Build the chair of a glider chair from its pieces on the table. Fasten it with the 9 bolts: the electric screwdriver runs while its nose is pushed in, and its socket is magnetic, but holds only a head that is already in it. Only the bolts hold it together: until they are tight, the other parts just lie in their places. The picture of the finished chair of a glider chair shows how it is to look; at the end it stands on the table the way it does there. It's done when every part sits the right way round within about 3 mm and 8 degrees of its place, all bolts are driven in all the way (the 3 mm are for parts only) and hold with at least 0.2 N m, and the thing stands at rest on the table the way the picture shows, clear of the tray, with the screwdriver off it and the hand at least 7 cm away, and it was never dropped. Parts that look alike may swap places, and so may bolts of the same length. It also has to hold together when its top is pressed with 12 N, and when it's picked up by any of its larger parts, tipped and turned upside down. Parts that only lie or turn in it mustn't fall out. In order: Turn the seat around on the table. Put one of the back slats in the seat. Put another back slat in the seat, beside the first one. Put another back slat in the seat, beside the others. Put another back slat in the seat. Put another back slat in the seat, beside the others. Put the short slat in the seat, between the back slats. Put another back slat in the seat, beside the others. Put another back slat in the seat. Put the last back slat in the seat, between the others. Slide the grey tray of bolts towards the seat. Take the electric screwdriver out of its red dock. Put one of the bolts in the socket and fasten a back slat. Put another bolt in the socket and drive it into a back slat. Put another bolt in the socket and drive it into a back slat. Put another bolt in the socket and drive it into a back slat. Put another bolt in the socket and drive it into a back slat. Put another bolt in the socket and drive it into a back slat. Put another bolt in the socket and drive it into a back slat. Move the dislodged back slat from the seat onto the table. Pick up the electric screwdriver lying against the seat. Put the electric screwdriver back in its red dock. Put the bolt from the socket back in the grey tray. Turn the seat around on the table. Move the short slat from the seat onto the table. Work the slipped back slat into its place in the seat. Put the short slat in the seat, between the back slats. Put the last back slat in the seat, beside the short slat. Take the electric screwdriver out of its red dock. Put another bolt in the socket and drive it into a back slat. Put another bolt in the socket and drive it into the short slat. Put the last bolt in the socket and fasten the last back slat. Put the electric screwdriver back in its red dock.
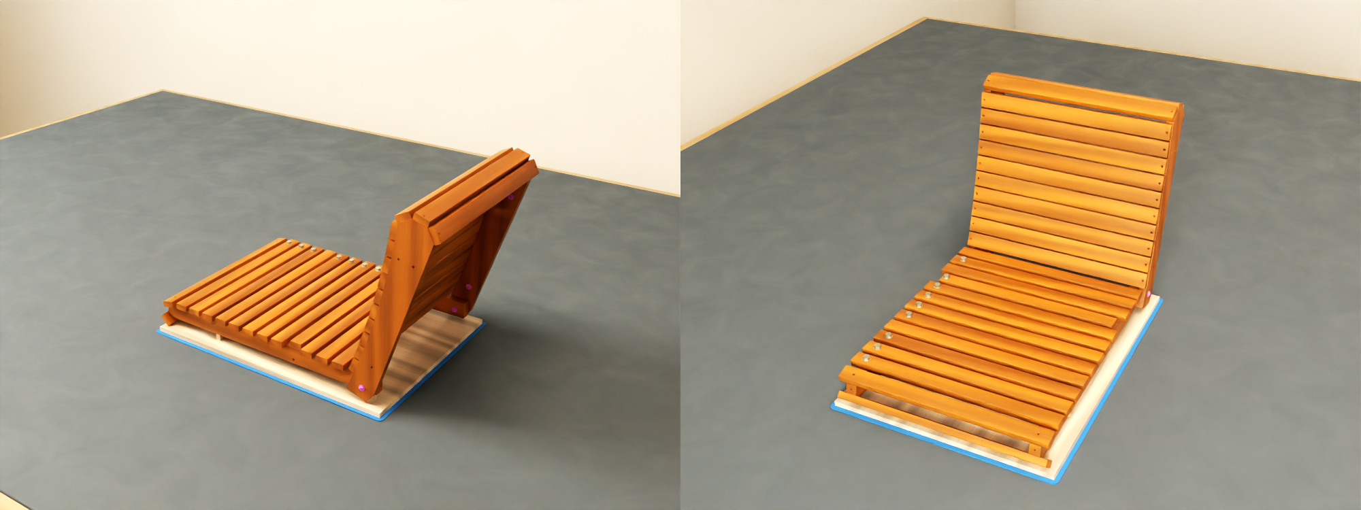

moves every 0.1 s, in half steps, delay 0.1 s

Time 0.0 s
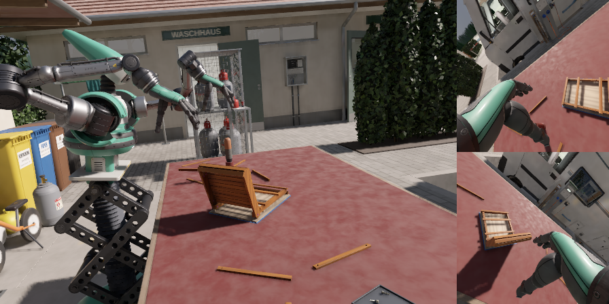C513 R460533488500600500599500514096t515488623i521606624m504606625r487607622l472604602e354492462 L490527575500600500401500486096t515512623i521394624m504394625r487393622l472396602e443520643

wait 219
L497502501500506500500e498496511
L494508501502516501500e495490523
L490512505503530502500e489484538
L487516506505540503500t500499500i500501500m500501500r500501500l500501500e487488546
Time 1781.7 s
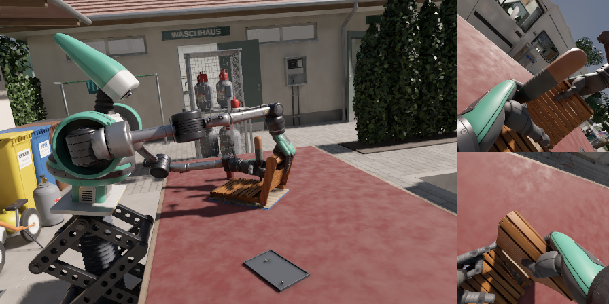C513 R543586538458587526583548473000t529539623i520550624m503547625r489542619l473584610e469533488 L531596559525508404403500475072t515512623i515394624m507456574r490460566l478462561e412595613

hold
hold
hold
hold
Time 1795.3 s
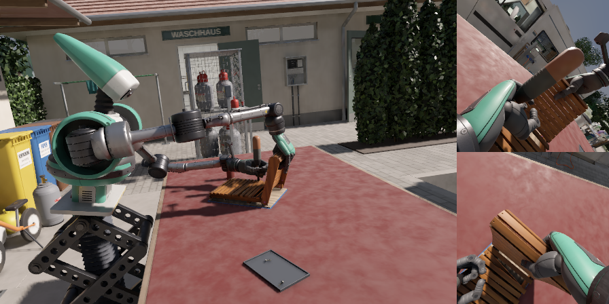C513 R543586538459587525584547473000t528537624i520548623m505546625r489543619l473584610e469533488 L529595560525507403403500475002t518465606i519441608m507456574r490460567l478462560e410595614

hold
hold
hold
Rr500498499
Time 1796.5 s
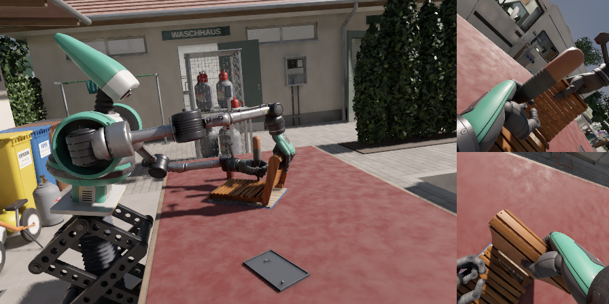C513 R543586538458587525584548473000t529537624i520548623m505546625r488544620l473584610e469533488 L529595561525508403403500475002t518465606i519441608m507456574r490460567l478462561e410595614

hold
hold
hold
hold
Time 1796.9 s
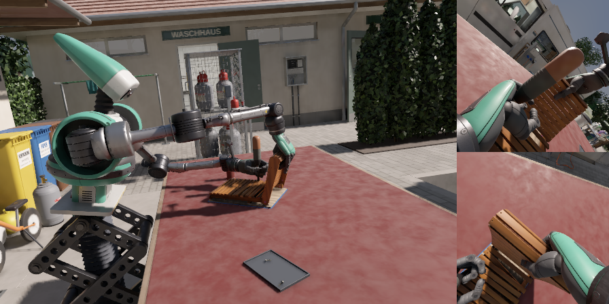C513 R543585538459587525584548473000t529537624i520548624m505547625r488544620l473584610e469533488 L529595561525508403403500475002t518465606i519441608m507456574r490460567l478462561e410595614

Rt494545473
hold
hold
hold
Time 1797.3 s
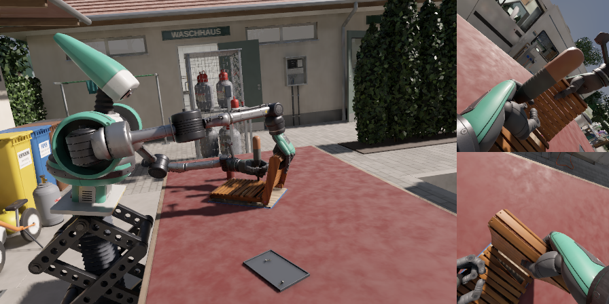C513 R543586538459587525584547473000t529537624i520548623m505546625r488544620l472584610e469533488 L529595561525508403403500475002t518465606i519441608m507456574r490460567l478462561e410595614

hold
hold
hold
hold
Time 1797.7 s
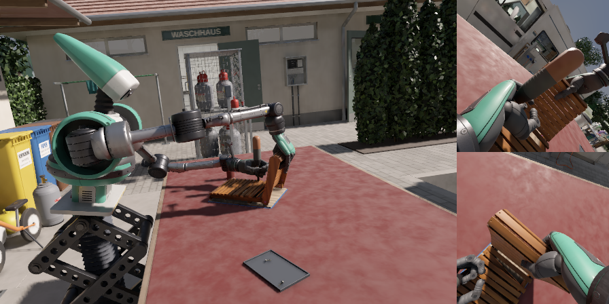C513 R543585538459587525584547473000t528537624i520548623m505546625r488544620l473584610e469533488 L529595561525508403403500475002t518465606i519441608m507456574r490460567l478462561e410595614

hold
hold
hold
Rt495545474
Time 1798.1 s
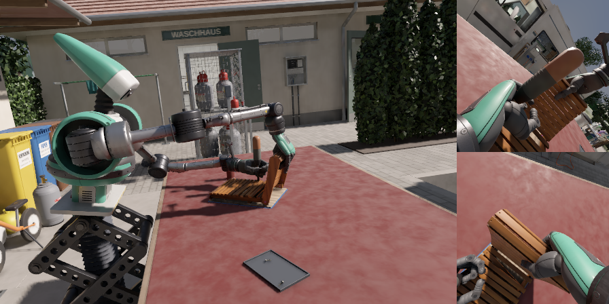C513 R543585538459587525584547473000t528537624i520548624m505546625r488544620l473584610e469533488 L529595561525508404403500475002t518465606i519441608m507456574r490460566l478462560e410595614

hold
Rt495545473
Rt495545474
hold
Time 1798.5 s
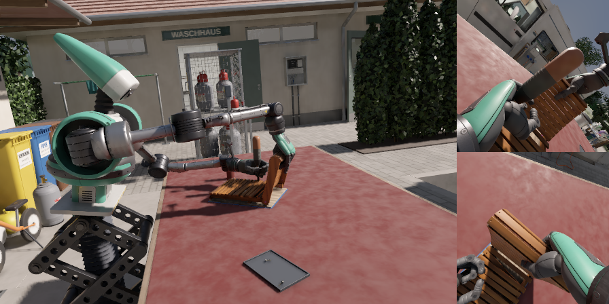C513 R543585538459588525584547473000t528536624i520548623m505547625r488544620l472584610e469533488 L529595561525508404403500475002t518465606i519441608m507456574r490460567l478462561e410595614

hold
Rt495546473
hold
Rt495545473
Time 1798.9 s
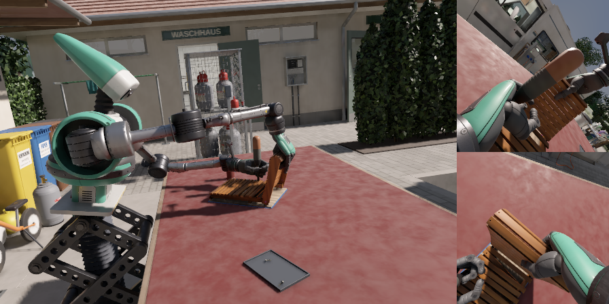C513 R543585538459587525584547473000t528537624i520547623m505546625r488544620l472584610e469533488 L529595561525508404403500475002t518465606i519441608m507456574r490460566l478462560e410595614

hold
hold
hold
hold
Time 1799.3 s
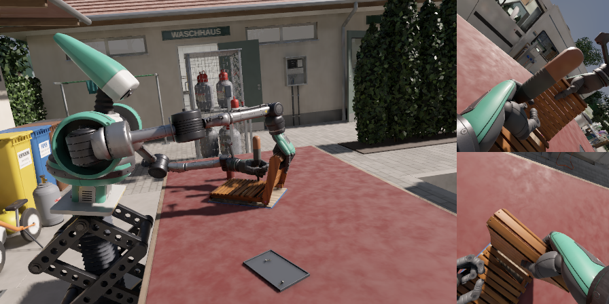C513 R543585538459588525584547473000t528537624i520547623m505547625r488544620l472584610e469533488 L529595561525508404403500475002t518465606i519441608m507456574r490460566l478462560e410595614

hold
hold
hold
hold
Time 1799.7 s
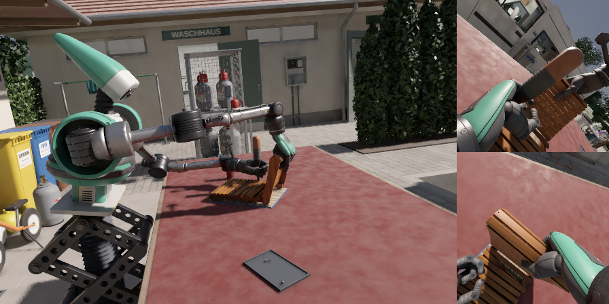C513 R543585538459587525584547473000t528537624i520548623m505546625r488544620l473584610e469533488 L529595561525508404403500475002t518465606i519441608m507456574r490460567l478462560e410595614

hold
hold
hold
hold
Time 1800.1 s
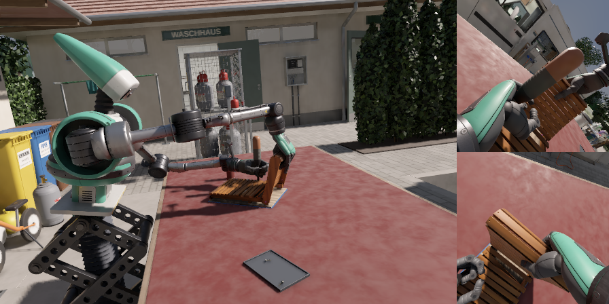C513 R543585538459588525584547473000t529536624i520547623m505546625r488544620l472584610e469533488 L529595561525508404403500475002t518465606i519441608m507456574r490460566l478462560e410595614

hold
hold
hold
hold
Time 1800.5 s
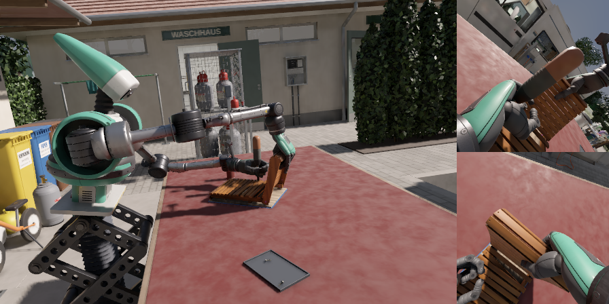C513 R543585538459587525584547473000t529536624i520547623m505546625r488544620l473584610e469533488 L529595561525508404403500475002t518465606i519441608m507456574r490460566l478462560e410595614

hold
Rt495545474
hold
hold
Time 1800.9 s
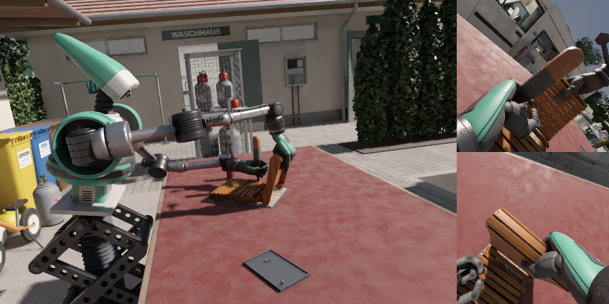C513 R543585538459588525584547473000t528536624i520547623m505547625r488544620l472584610e469533488 L529595561525508404403500475002t518465606i519441608m507456574r490460566l478462560e410595614

hold
hold
L499498502
Rt495546473 L501496503
